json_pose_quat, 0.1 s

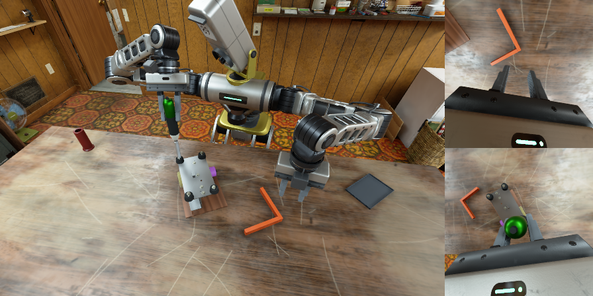R 399 -101 290, 41 14 -90, 34 -94 0, 31. L 460 280 171, 0 0 -100, 0 100 0, 39. Base. Camera 822 219 635, -69 -26 -68, -34 94 -1
{"right": {"position": [0.399, -0.101, 0.290], "rotation": [0.036, -0.960, -0.169, -0.220], "gripper": 0.031}, "left": {"position": [0.460, 0.280, 0.171], "rotation": [0.002, -0.001, 1.000, -0.001], "gripper": 0.039}, "base": [0.000, 0.000, 0.000]}

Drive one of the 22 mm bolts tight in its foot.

{"right": {"position": [0.399, -0.101, 0.286], "rotation": [0.040, -0.960, -0.173, -0.217], "gripper": 0.000}}
